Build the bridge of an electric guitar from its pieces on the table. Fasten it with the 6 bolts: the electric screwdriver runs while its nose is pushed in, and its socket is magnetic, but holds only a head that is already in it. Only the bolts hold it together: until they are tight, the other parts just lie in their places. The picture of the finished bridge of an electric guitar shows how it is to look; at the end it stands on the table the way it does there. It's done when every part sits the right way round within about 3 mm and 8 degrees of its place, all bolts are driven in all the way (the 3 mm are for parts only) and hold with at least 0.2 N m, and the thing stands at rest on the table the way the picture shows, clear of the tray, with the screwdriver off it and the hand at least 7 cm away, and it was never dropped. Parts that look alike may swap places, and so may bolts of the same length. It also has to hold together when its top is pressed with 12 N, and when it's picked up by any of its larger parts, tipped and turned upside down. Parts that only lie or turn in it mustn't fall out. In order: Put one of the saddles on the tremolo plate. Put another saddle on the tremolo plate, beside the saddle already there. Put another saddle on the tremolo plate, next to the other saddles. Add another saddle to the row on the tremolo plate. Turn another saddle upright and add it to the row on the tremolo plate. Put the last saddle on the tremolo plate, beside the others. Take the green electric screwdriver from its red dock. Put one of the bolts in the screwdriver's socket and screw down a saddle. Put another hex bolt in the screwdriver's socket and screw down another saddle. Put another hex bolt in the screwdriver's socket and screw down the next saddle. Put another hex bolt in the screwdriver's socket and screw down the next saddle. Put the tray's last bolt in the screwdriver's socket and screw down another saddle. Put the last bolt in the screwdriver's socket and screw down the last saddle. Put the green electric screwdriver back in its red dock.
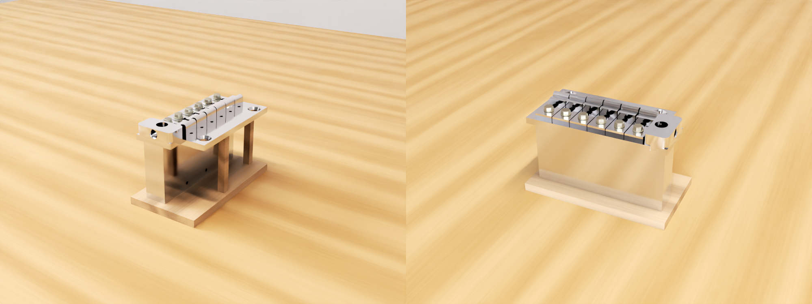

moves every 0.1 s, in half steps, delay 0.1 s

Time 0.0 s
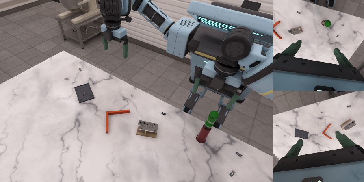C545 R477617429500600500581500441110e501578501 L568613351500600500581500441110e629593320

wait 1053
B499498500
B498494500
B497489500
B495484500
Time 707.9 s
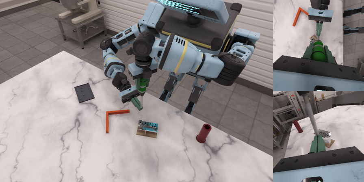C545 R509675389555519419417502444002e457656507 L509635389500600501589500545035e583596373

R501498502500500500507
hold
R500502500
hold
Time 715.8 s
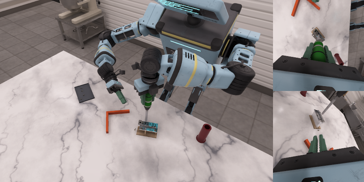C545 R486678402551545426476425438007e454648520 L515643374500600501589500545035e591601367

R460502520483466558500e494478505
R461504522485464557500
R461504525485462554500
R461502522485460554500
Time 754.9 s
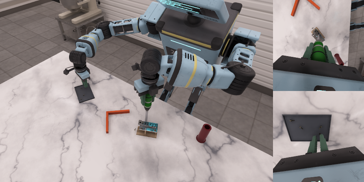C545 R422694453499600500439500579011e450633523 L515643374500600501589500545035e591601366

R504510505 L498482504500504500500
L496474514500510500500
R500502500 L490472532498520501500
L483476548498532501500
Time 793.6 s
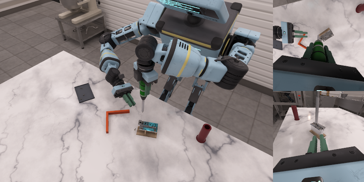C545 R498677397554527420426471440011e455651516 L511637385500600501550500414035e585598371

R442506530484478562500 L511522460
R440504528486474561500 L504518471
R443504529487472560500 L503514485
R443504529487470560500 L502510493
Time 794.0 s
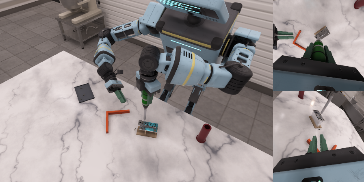C545 R485678405551544426464433435011e453645521 L514642375500600501550500414035e589601368

R446506529487466560500
R448506528487464557500
R449508526489462556500
R450506528489460556500
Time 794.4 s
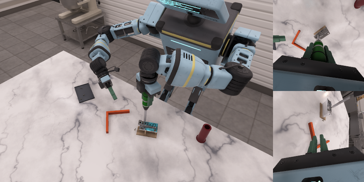C545 R474679410547557432507421439011e452641524 L514643375500600501550500414035e589602367

R450504528490458554500e495478504 L500498500
R452506529492456553500
R452508529492454550500
R453512531495452548500
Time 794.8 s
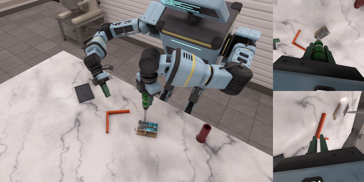C545 R462681417539572443561433458011e451637525 L514643375500600501550500414035e589602367

R452508529495450548500
R453504528496448545500
R454506530497448544500
R454506533499446543500
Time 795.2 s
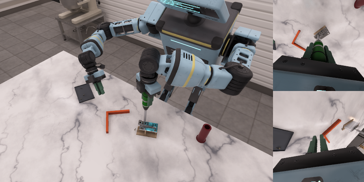C545 R452682423533582453590458490011e451636524 L514643375500600501550500414035e589602367

R453508534501444538500
R453510534502442537500
R456510531502440537500
R457510530505440535500e495488491
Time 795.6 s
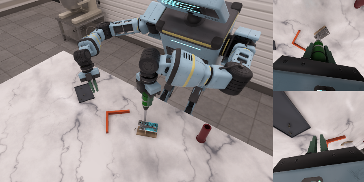C545 R442684431524591466594486530011e450634524 L514643375500600501550500414035e589602367

R456512531505440532500
R453512534506438529500
R451516538509438526500
R449518539510436525500
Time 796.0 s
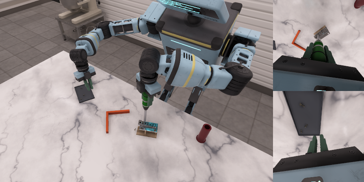C545 R432687438516596479572504569011e450633522 L514643375500600501550500414035e589602367

R451516538512436524500
R452512537512436521500
R455512534512440518500
R461516532513446515500
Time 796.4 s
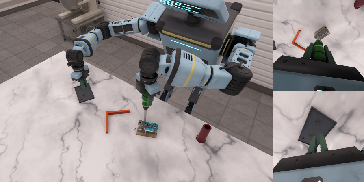C545 R422690445507599491537506593011e449633521 L514643375500600501550500414035e589602367

R472518523510460510500
R480520514508474506500
R489518506
R498514501
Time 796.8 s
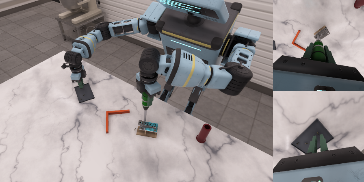C545 R416694450500600501505499600011e449633519 L514643375500600501550500414035e589602367

hold
R500502500
hold
R500500500
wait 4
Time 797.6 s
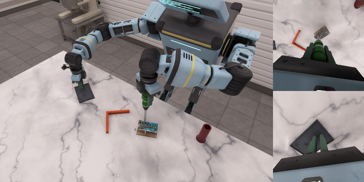C545 R415695450500600500505500600011e450634519 L514643375500600501550500414035e589602367

hold
hold
hold
hold
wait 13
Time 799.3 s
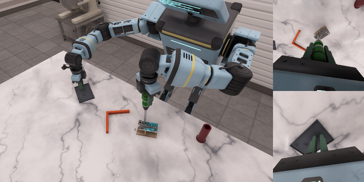C545 R415695450500600500505500600011e450634519 L514643375500600501550500414035e589602367

hold
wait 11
R502502499500498500500
R503504500
R503504500
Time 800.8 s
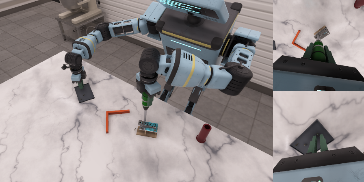C545 R416696450500600500505500600011e450634519 L514643375500600501550500414035e589602367

R503502500
hold
hold
hold
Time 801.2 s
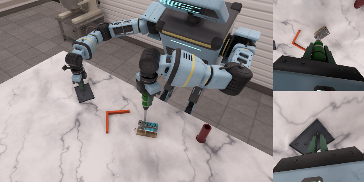C545 R416696450500600501504499600011e450634519 L514643375500600501550500414035e589602367

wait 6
R500502500
R500504500
R500506500
R501508502e500494503
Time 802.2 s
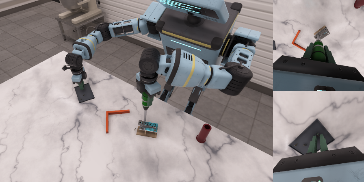C545 R416697450500600500505500600011e450634519 L514643375500600501550500414035e589602367

R501508502
R500504500
R500504500500498500500
hold
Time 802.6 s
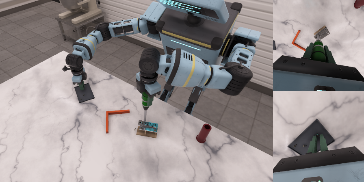C545 R416698450500600500505500600011e450634519 L514643375500600501550500414035e589602367

R501502502
R503504500
hold
R500500500
hold
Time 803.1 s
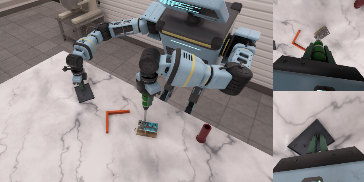C545 R416698450500600500504500600011e450634519 L514643375500600501550500414035e589602367

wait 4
R500500500500500500489
hold
hold
R500500500
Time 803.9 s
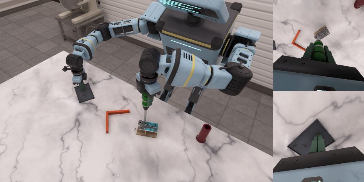C545 R416698450500600500504500600001e450634519 L514643375500600501550500414035e589602367

hold
R502496499
R500492497
R499490498
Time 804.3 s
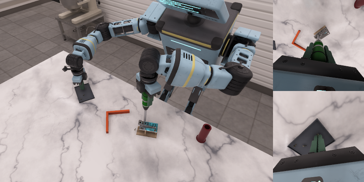C545 R416698450500600500504500600002e450634519 L514643375500600501550500414035e589602367

R500488500
R500488500
R500490500
hold
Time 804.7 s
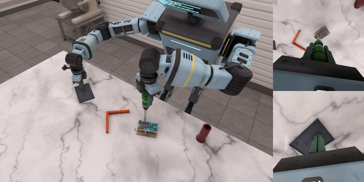C545 R416696450500600500504500600002e449633519 L514643375500600501550500414035e589602367

R500498500
hold
hold
hold
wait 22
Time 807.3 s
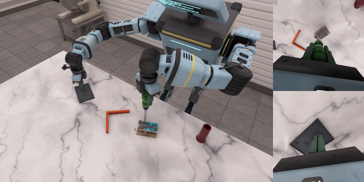C545 R416695450500600500504500600002e449633519 L514643375500600501550500414035e589602367

hold
hold
hold
hold
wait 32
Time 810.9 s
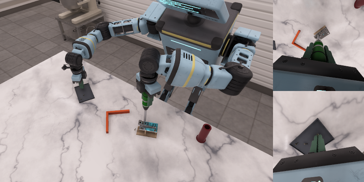C545 R416695450500600500504500600002e449633519 L514643375500600501550500414035e589602367

hold
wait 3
L503500500
L504502502
L507502502
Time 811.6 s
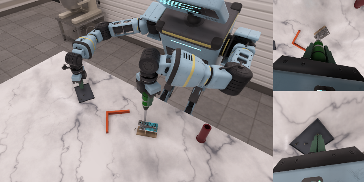C545 R416695450500600500504500600002e449633519 L514643375500600501550500414035e589602367

L504502502
L501502502
L500504500
L500504500
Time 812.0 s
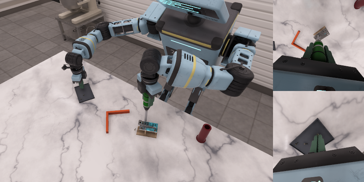C545 R416695450500600500504500600002e449633519 L515644375500600501550500414035e590603366

L502504499
L502504499
L500504500
L500504500
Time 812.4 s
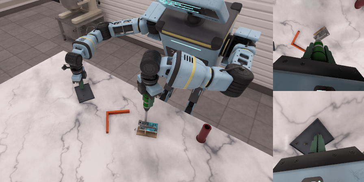C545 R416695450500600500504500600002e449633519 L515646375500600501550500414035e590604366

L500504500
hold
L500498500
hold
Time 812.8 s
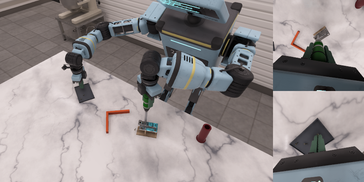C545 R416695450500600500504500600002e449633519 L515646375500600501550500414035e590604366

hold
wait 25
L503496500
hold
L501498502
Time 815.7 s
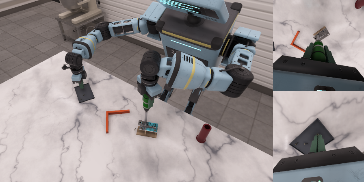C545 R416695450500600500504500600002e449633519 L515646375500600501550500414035e591604366

L500500503
L500502503
L498504501
hold
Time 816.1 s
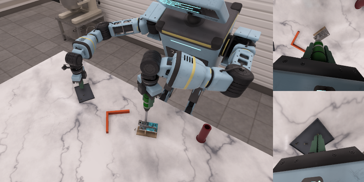C545 R416695450500600500504500600002e449633519 L515646375500600500550500414035e591604366

L500498500
hold
hold
L500498500
hold
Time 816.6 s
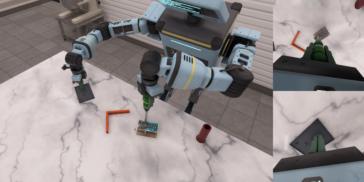C545 R416695450500600500504500600002e449633519 L515646375500600501550500414035e591604366

hold
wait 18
L498496501
hold
L500494500
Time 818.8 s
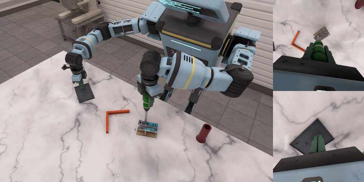C545 R416695450500600500504500600002e449633519 L515646375500600501550500414035e590604366

L502496499
L502498499
L500502500
L500502500
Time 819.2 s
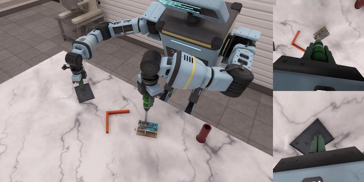C545 R416695450500600500504500600002e449633519 L515646375500600501550500414035e591604366

L500502500
L500502500
L500502500
L500502500
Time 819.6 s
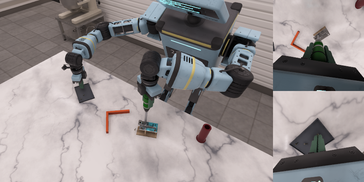C545 R416695450500600500504500600002e449633519 L515647375500600501550500414035e590604366

L502502499
L502502499
L500502500
L500502500
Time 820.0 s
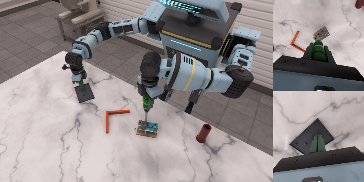C545 R416695450500600500504500600002e449633519 L515648375500600501550500414035e591605366

L500504500
L500498500
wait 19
L501504502
L501512502
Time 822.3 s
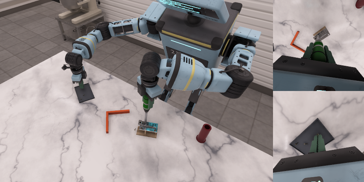C545 R416695450500600500504500600002e449633519 L515648375500600501550500414035e591605366

L500516500
L500514500
L500512500
L500512500
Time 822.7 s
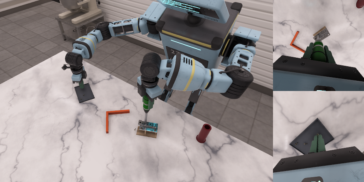C545 R416695450500600500504500600002e449633519 L515649375500600500550500414035e591605366

L500514500
hold
hold
L500512500
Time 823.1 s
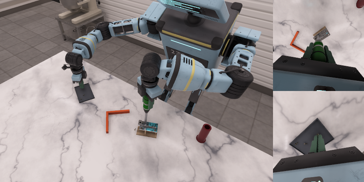C545 R416695450500600500504500600002e449633519 L515649375500600500550500414035e591605366

hold
hold
hold
hold
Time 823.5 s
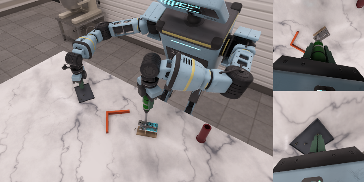C545 R416695450500600500504500600002e449633519 L515649375500600500550500414035e591605366

hold
hold
hold
hold
